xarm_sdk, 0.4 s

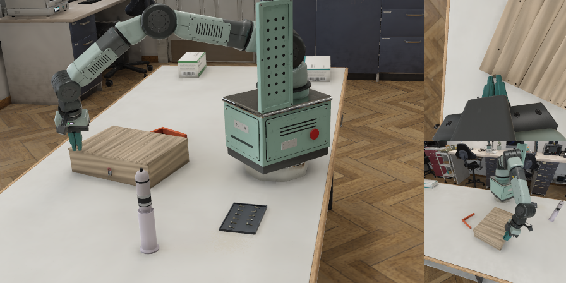R 332 523 105, 30 -12 -95, -44 -90 -3, 6. Camera -1368 1002 772, 81 -46 -37, -51 -86 -5
arm.set_servo_cartesian([332.4, 522.7, 104.8, -178.1, -18.8, -26.7])
arm.set_gripper_position(56)

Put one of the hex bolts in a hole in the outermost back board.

arm.set_servo_cartesian([333.0, 523.0, 100.9, -178.1, -18.8, -26.7])
arm.set_gripper_position(0)
